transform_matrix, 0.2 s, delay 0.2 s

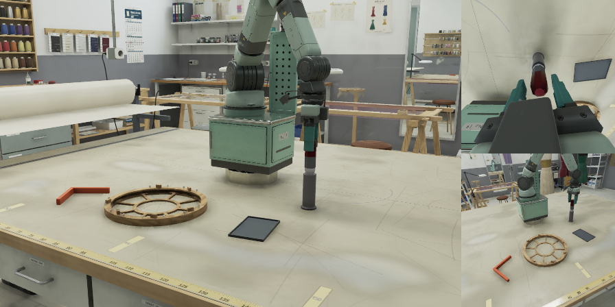R 200 316 196, 0 0 -100, 98 21 0, 53. Camera 1460 827 465, -83 -52 -22, -53 85 0
matrix: -0.210 0.978 -0.003 0.200 0.978 0.210 -0.002 0.316 -0.001 -0.004 -1.000 0.196; gripper: 0.053

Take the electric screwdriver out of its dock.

matrix: -0.211 0.978 -0.005 0.201 0.978 0.211 -0.002 0.317 -0.001 -0.005 -1.000 0.158; gripper: 0.041
